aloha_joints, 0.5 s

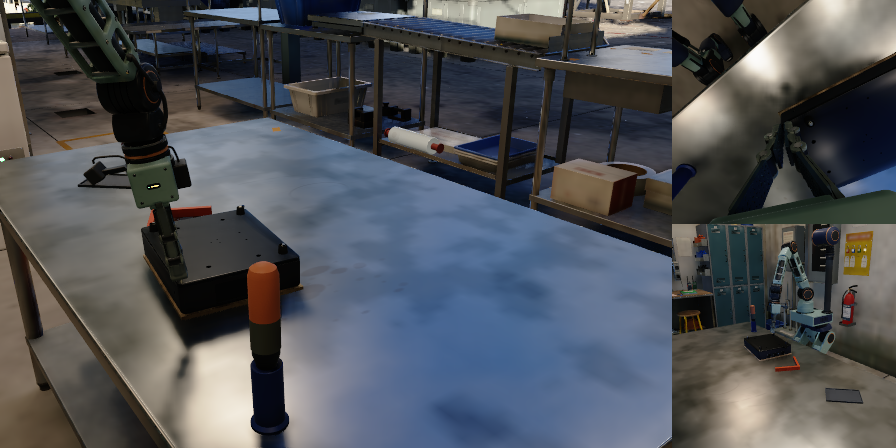R joints 21 19 40 130 -29 32 -117, 409 88 93, 12 -3 -99, 35 94 2, 4. Torso joints 282. Base. Camera 83 -780 532, 54 75 -38, 81 -59 -1
[0.358, 0.325, 0.698, 2.265, -0.510, 0.566, -2.050, 0.03, 0.282, 0.000, 0.000, 0.000]

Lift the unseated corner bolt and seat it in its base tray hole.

[0.358, 0.326, 0.699, 2.265, -0.507, 0.568, -2.052, 0.00, 0.282, 0.000, 0.000, 0.000]
